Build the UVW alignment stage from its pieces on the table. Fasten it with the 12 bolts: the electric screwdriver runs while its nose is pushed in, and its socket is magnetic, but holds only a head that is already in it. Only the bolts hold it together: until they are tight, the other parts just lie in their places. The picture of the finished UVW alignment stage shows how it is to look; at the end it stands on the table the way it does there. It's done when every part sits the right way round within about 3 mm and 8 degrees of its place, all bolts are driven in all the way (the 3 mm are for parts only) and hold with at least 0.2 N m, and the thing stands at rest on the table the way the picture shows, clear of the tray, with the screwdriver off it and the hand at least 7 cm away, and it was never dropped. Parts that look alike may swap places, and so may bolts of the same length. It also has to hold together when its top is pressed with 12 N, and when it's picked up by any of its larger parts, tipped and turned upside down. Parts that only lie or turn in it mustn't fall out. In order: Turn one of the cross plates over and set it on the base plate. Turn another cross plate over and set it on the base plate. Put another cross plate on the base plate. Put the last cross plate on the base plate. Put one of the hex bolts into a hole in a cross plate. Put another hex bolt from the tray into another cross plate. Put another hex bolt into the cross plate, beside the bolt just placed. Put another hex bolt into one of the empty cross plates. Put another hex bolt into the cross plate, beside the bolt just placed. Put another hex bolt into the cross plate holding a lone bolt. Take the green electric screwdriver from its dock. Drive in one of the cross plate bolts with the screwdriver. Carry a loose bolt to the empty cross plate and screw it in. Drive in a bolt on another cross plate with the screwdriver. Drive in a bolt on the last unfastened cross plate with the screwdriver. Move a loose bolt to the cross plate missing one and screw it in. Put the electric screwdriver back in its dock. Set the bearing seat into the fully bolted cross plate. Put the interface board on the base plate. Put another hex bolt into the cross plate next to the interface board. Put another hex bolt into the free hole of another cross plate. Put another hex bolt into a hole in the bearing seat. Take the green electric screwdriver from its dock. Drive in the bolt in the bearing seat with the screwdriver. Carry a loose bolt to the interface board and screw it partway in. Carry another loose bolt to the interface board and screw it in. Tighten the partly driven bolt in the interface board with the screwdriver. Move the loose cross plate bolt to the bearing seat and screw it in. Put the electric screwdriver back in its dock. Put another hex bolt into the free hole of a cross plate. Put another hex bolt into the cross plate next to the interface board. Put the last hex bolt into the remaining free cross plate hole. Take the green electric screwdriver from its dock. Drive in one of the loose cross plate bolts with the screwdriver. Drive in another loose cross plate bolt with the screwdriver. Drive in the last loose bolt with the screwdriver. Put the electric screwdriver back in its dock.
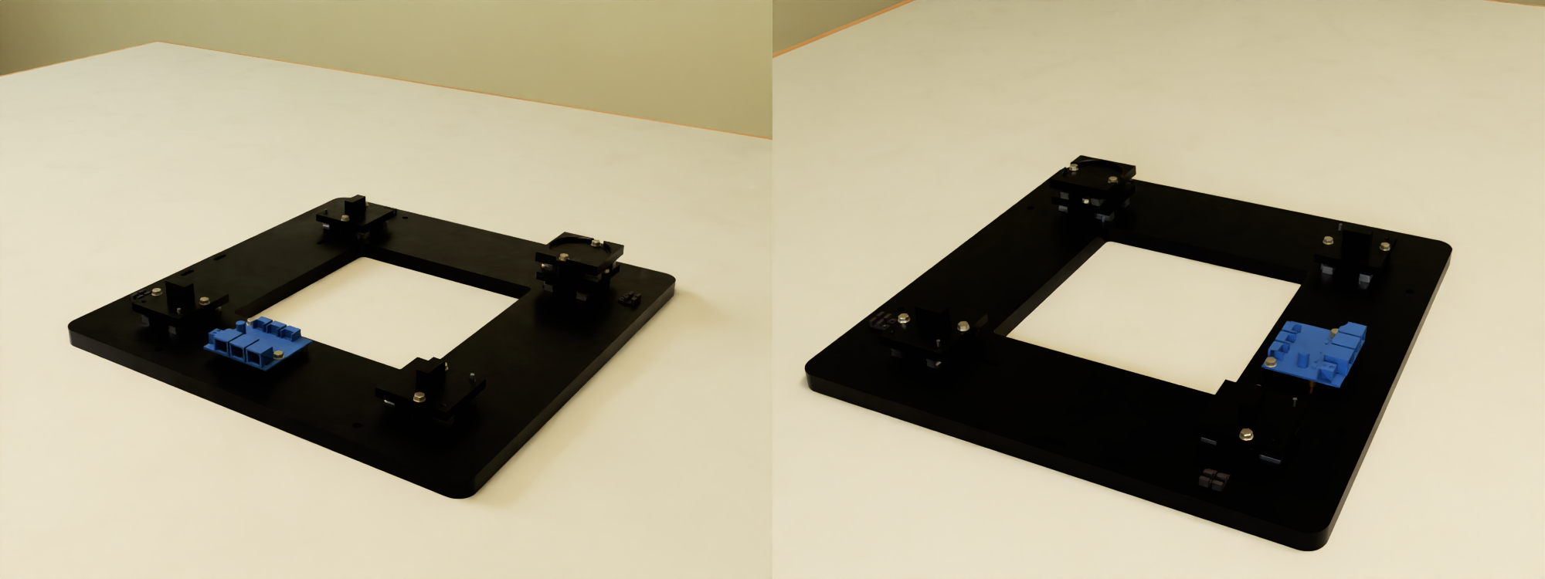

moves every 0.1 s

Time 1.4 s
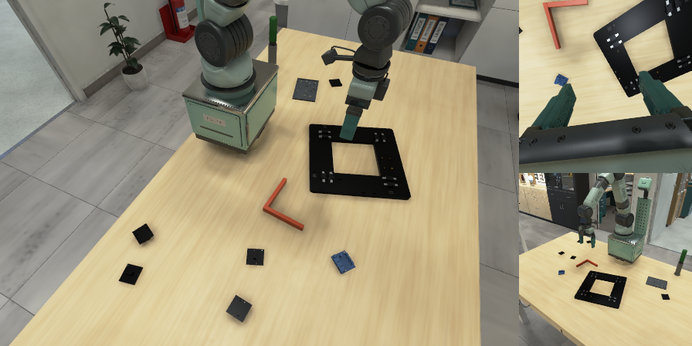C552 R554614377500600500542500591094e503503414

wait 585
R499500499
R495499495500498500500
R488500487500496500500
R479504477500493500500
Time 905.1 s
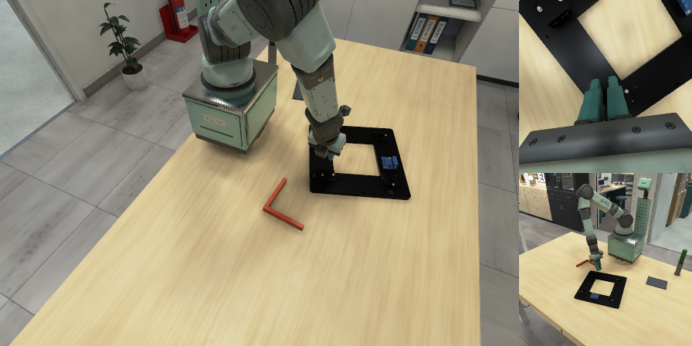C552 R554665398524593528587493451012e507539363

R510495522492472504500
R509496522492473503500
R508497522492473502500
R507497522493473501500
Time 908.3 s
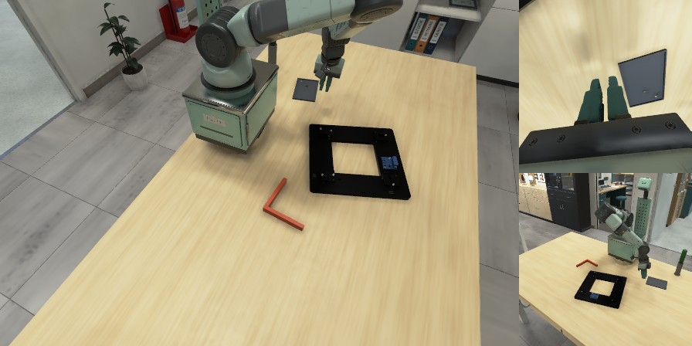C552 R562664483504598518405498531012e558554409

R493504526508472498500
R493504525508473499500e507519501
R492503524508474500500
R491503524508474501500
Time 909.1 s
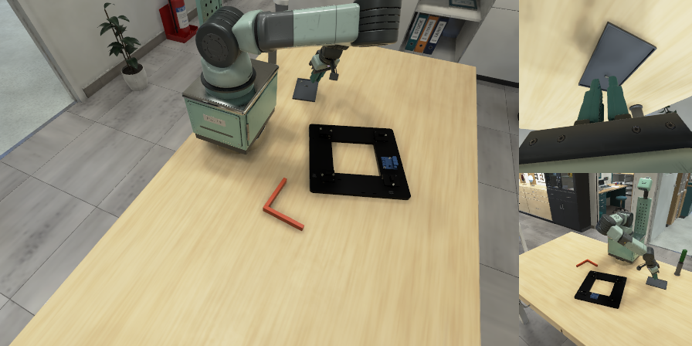C552 R555667502481591536410499457012e564573411

R490508520508477504500
R490509520508477505500
R491511519507478506500
R492512516506481505500
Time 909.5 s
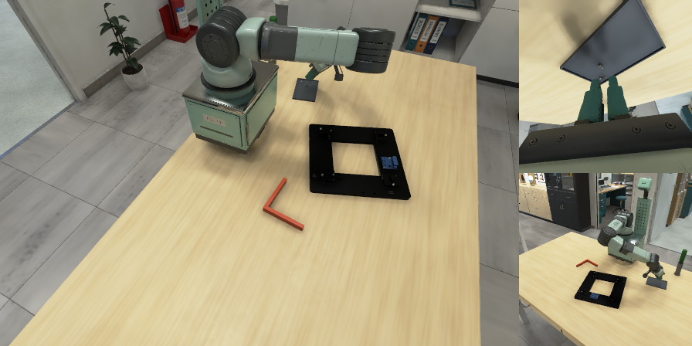C552 R551671511463585537429499430012e566590414

R493512511504487504500
R496510505502493502500e500520506
R499506502501497501500
hold
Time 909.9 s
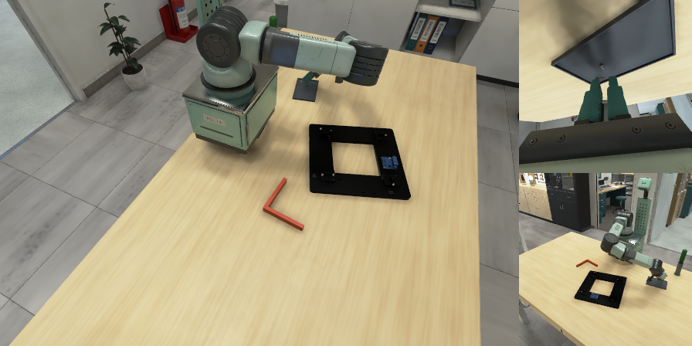C552 R549675514454582535439500421012e566599417

hold
hold
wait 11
R500504500500499499500
R501510500500497499500
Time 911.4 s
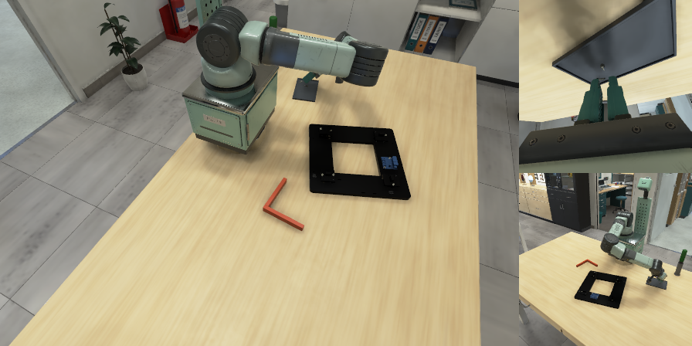C552 R549676514455582535439500420012e566599418

R501513500500497499500
R501512500
R500509500
R500506500
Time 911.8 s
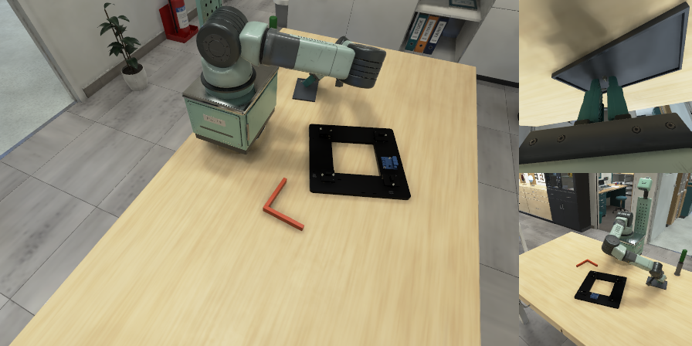C552 R550681514454582534442501419012e566602419

R500503500
R500501500
R500501500500500500494
hold
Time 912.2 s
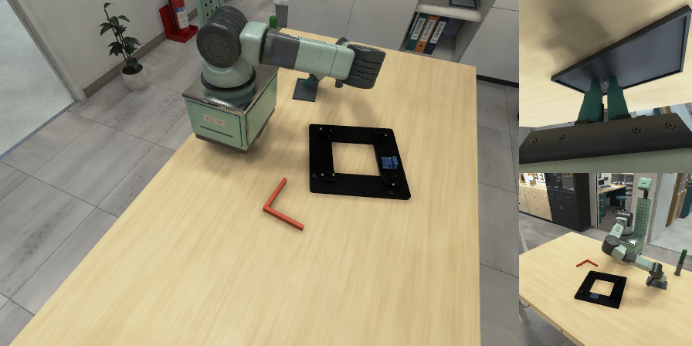C552 R550681514454582534442501419009e566602419

hold
hold
hold
R500501500500500500497
hold
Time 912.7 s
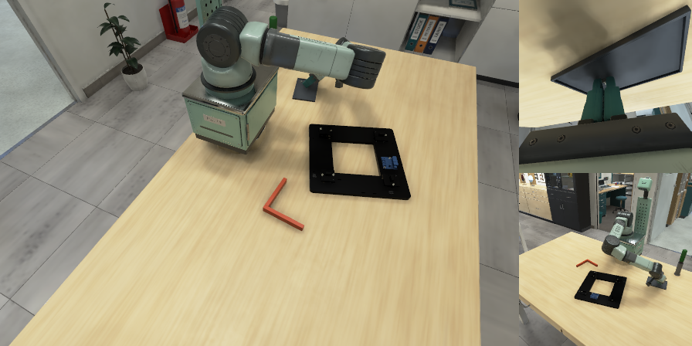C552 R550681514454582533442500419006e566602419

hold
R500501500500500499506
hold
hold
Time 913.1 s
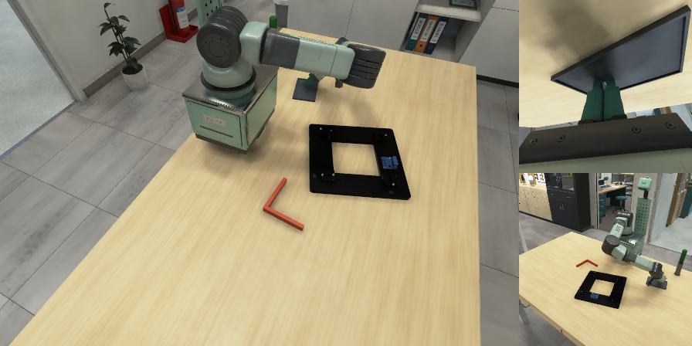C552 R550681514455583534442501419006e566602419

hold
hold
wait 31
R500497500
R499490500
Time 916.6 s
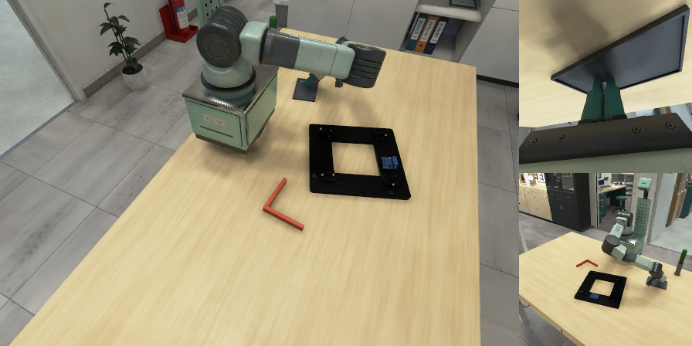C552 R550680514455583533442501419006e566602419

R502481494499501499500
R507475482497505496500
R513473470494508493500e497460474
R517477461492510490500
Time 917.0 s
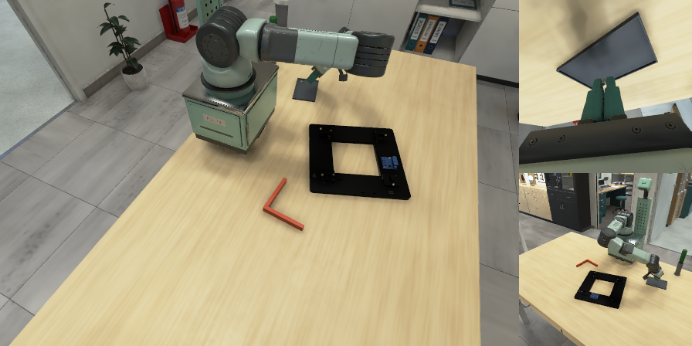C552 R553670505464588532435501424006e566590413

R519482455490512489500
R520487452489513490500e488455475
R521490451488513490500
R522493451488513490500
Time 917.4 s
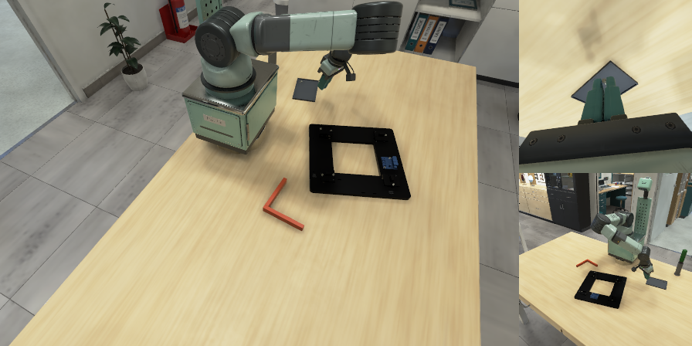C552 R561665484483596522422501437006e561570402

R522494452488513491500e486467487
R523495451487513491500
R522496452486513492500
R521497454486513492500e490478498
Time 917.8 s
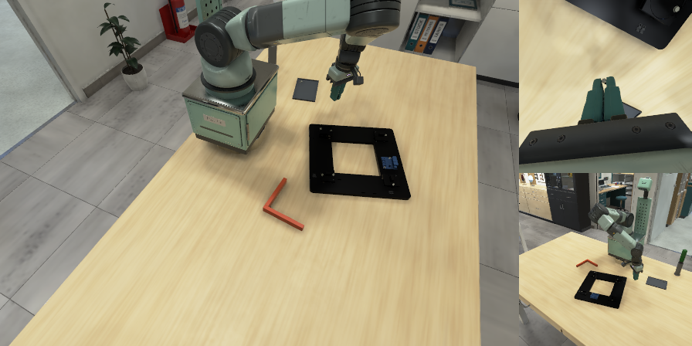C552 R571663463498600505411500454006e555557398

R522497453485513493500
R522499452485513494500
R523500452485513494500
R522500454485513495500e499495503
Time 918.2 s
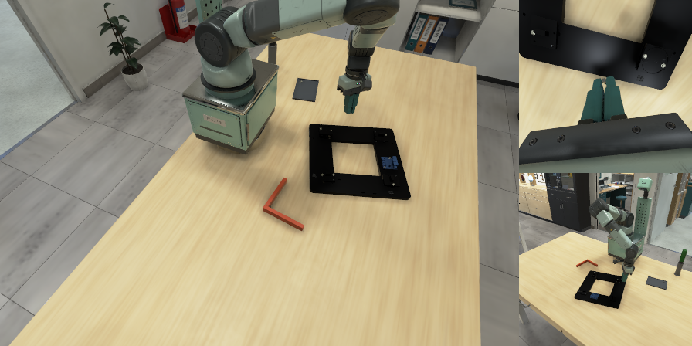C552 R580663443506598483404500472006e552550398

R522501453484513496500
R522502452484513497500
R522503451484513497500
R522504452484513498500e507510504
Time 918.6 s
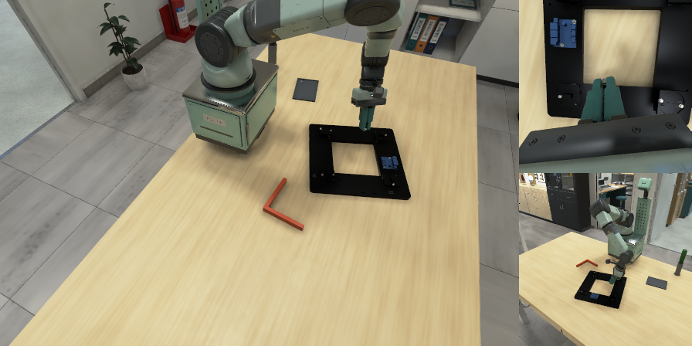C552 R589664422504591460400500491006e553551400

R521504454484513499500
R521505452484513499500
R520506452484512500500
R520509452484513501500e512528504
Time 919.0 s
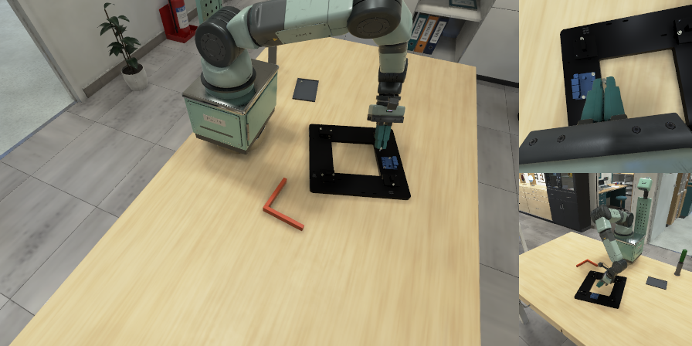C552 R597666402494580440401500510006e557558402

R519512457486512501500
R516517463488509502500
R511518475491506502500
R506517487
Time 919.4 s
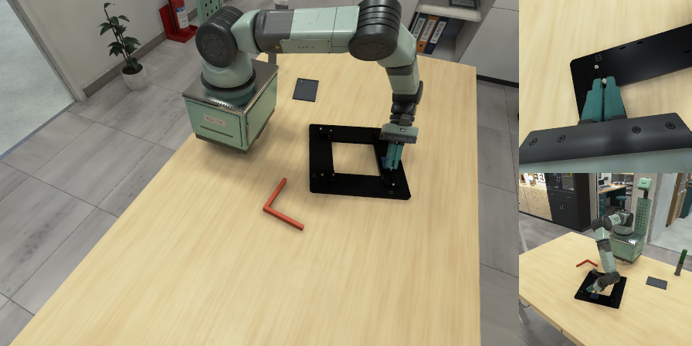C552 R603672388483569430403500523006e562572404

R502512497
hold
hold
hold
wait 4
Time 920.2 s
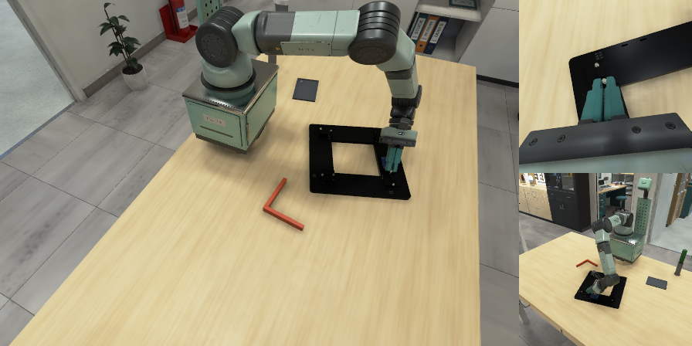C552 R603675388483569430403500523006e563574405

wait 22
R500501500
R500502499
R499503499
hold
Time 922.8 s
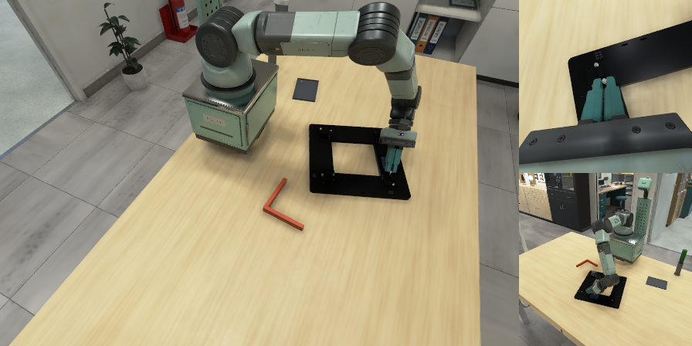C552 R603676387483569430403500523006e563575405

R499502500
R500503500
R500504500
R500503500
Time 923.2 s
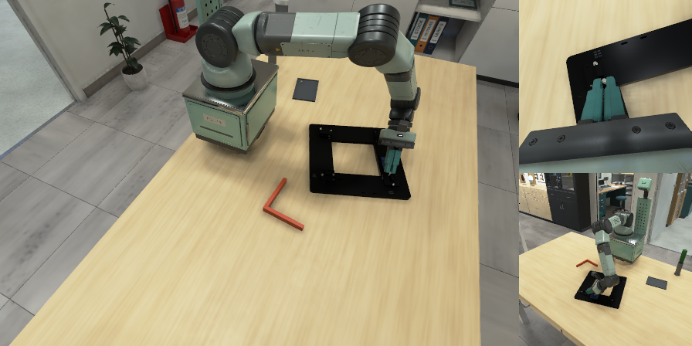C552 R603677387483569430403500523006e563576405

hold
hold
hold
hold
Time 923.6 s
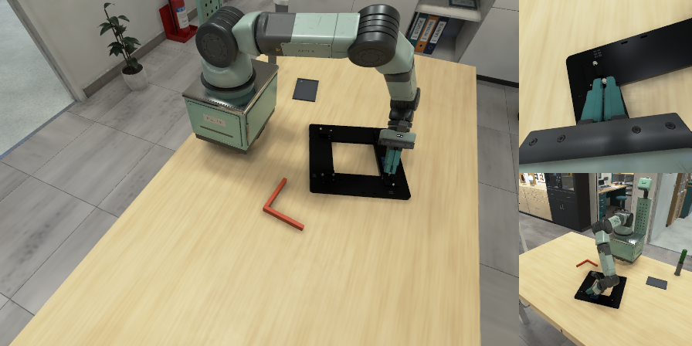C552 R603677387483569430403500523006e563576405

hold
hold
hold
hold
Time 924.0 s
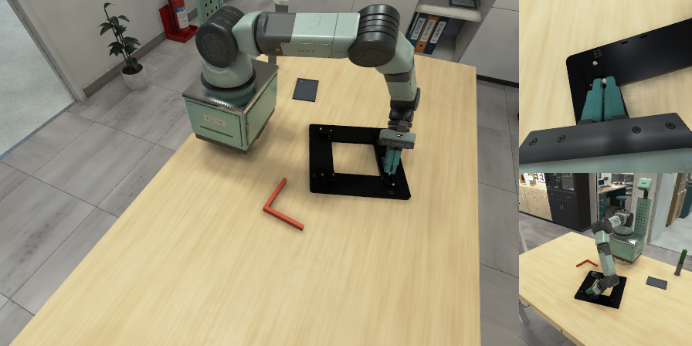C552 R603677387483569430403500523006e563576405

hold
hold
hold
hold
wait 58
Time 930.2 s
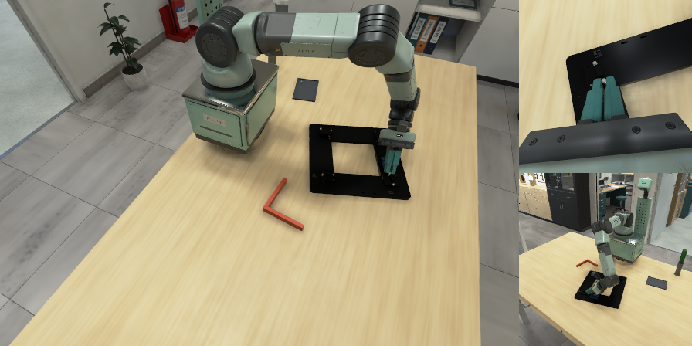C552 R603677387483569430403500523006e563576405

hold
hold
hold
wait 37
R500501500
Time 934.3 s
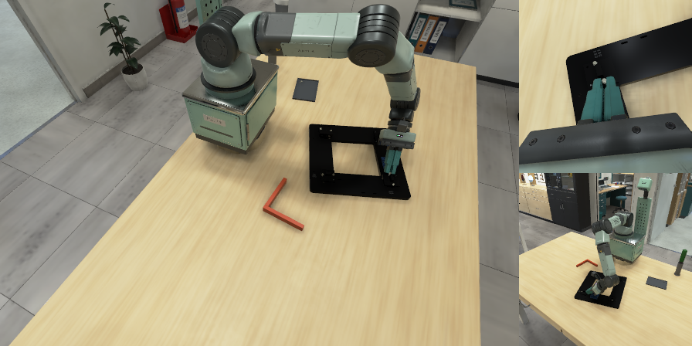C552 R603677387483569430403500523006e563576405

R500502500
R500503500500500500514
R500502500500500500506
hold
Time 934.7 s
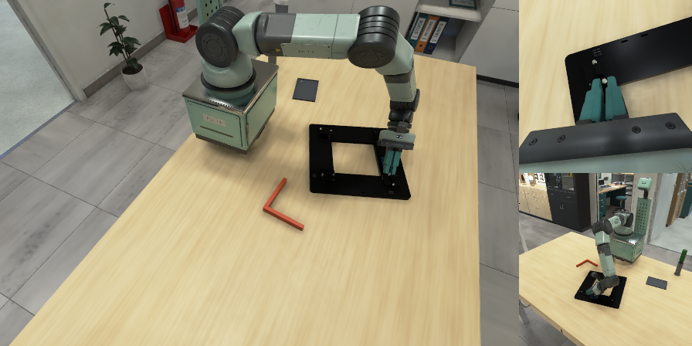C552 R603678387483569430403500523013e563577405

hold
R500497501
R500491503
R498485508500498500500
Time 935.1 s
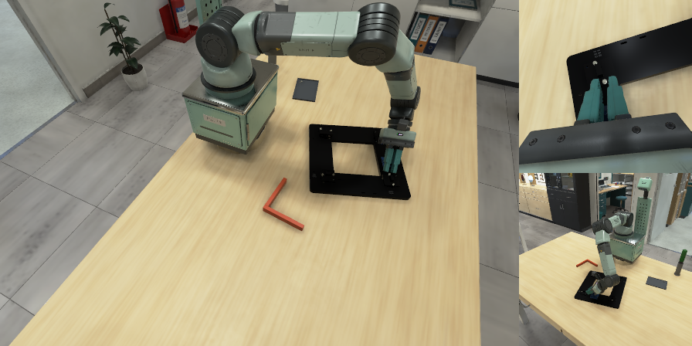C552 R603675388484569430403500523012e563575405

R493479519500492500500e496476502
R487476530500485500500
R482481537500480500500
R480486542500478500500
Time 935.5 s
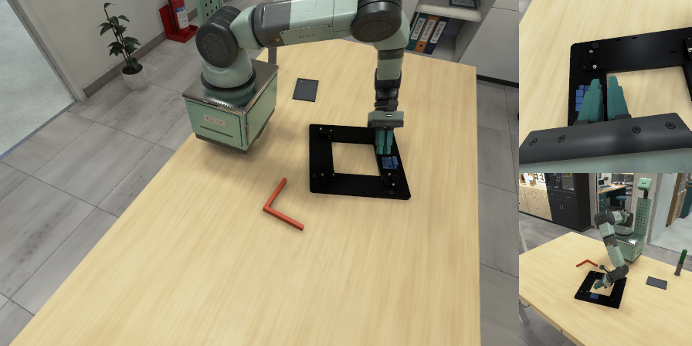C552 R597667402501569428400500499012e561563408

R479490545500477500500e497478519
R478491546500476500500
R478494544500476501500
R477495546500476501500e500490524
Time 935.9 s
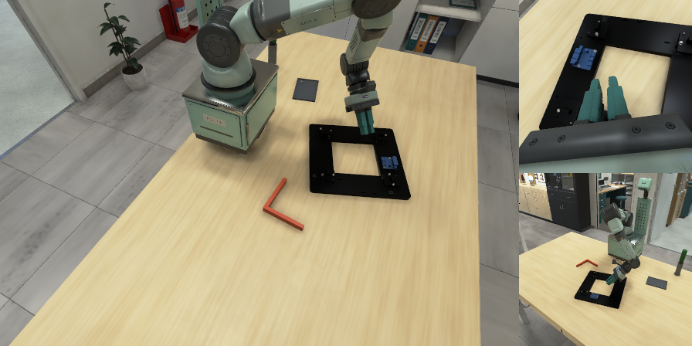C552 R588663421526569433407500464012e560554418

R477496547500475500500
R478496546500476500500
R479497547502475502500
R479499547504475504500e499496519
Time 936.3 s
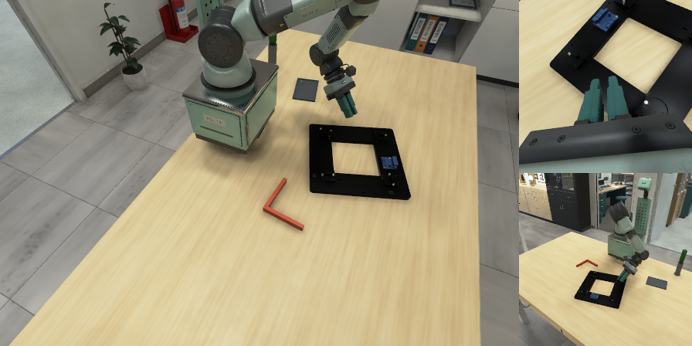C552 R579662442548571448426500432012e560551429

R480500546505476506500
R481501545507476509500
R481501545508476512500
R481501543507478514500
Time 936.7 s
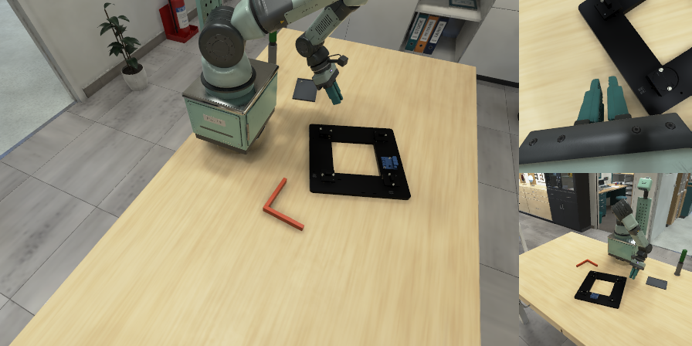C552 R571662461551582473454500411012e559548433

R481501542507478516500e495490494
R481502539506479518500
R483503536505481518500
R484503535504482519500
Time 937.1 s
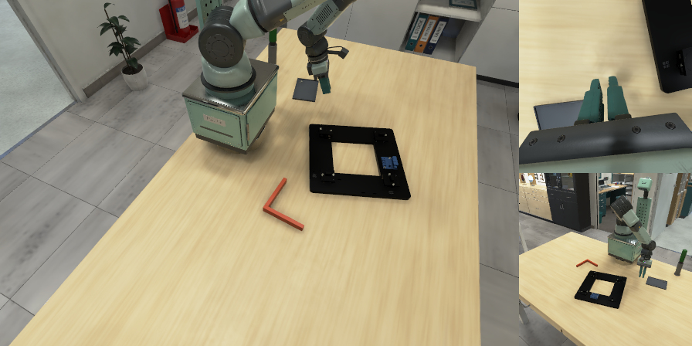C552 R563663478533594493483499402012e557544432

R486503532503484518500
R487502529502485517500e502504502
R488502525500486516500
R489502523500487515500
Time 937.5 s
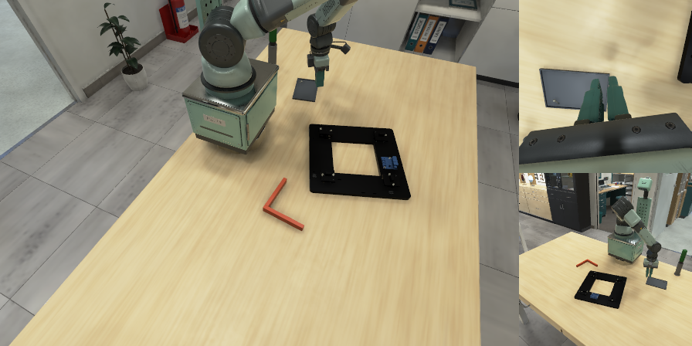C552 R558664490510599500505499400012e557545434

R489503523499488515500
R489504524498488516500
R488504526496486518500
R487505527495485520500
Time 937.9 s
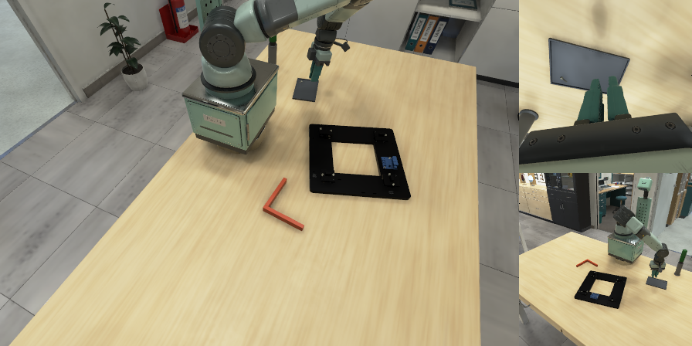C552 R553665501485599496524499403012e562556437

R486506529494484521500
R487508529493484521500
R487510529491484521500
R487512527490486520500
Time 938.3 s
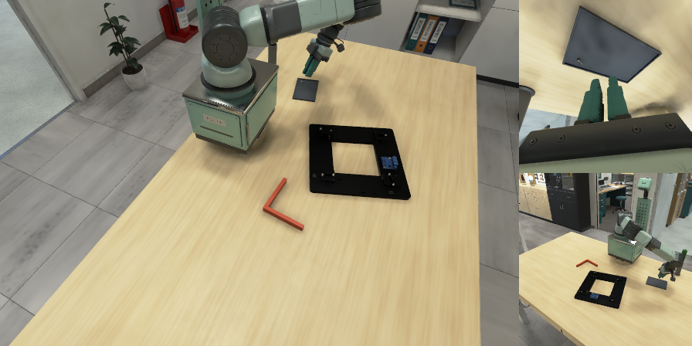C552 R548669513458588479545500411012e566575451

R488513524490487518500
R492513518492490514500
R495513511495494508500
R497512505497497503500
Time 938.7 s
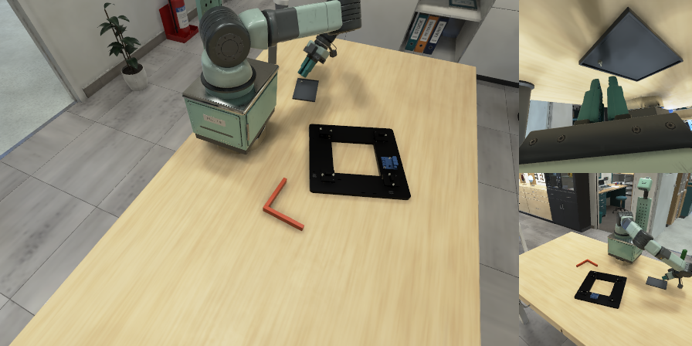C552 R544674520447577465556501417012e561591469

hold
hold
hold
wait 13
R500501500
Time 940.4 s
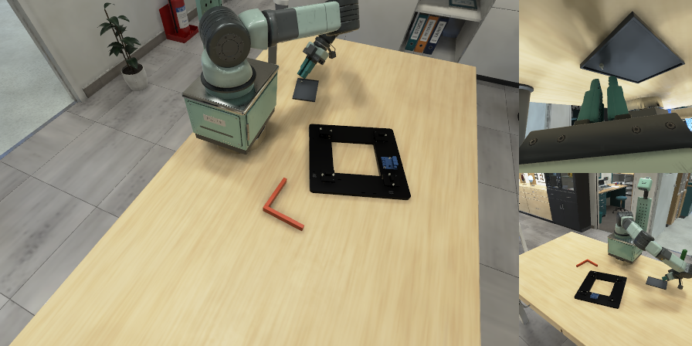C552 R544675520447577464557500418012e561592470

R499506500
R498512500
R498513500
R500511500e499511500
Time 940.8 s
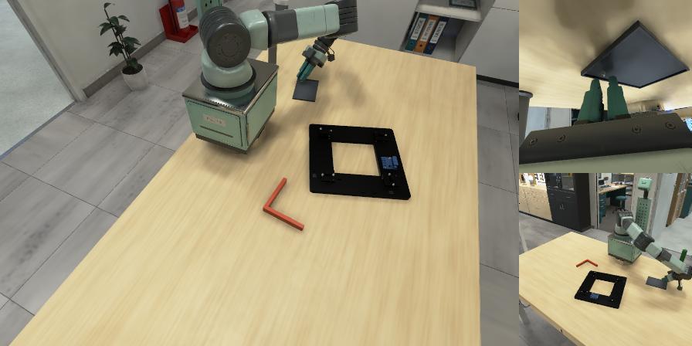C552 R544679520447577464557500418012e560595471

R500508500
R500505499
R500502500
R500502500500500500494
